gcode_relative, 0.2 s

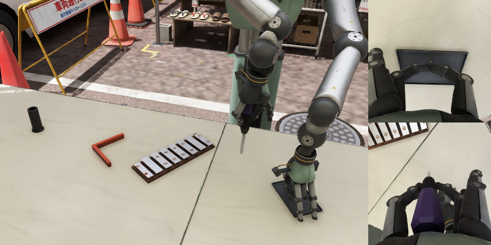R 585 25 219, -9 -10 -99, -73 69 0, 21, tips 0 -22 144, 23 87 142, 0 17 145, -23 78 145. L 666 199 18, 3 -6 -100, -87 -49 0, 0, tips 0 9 128, 23 -94 136, 0 -5 130, -23 -95 136. Base. Camera 1503 81 808, -80 -23 -56, -28 96 1

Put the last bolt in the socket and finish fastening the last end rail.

T1 G91 G1 X0.0 Y0.0 Z0.0 A0.0 B0.0 C0.0 S6.2
T2 G91 G1 X0.3 Y0.1 Z9.6
T2 M100 (thumb) 0.0 -1.1 -0.3
T2 M100 (index) 0.0 5.1 3.1
T2 M100 (middle) 0.0 1.1 -0.8
T2 M100 (ring) 0.0 2.0 1.3
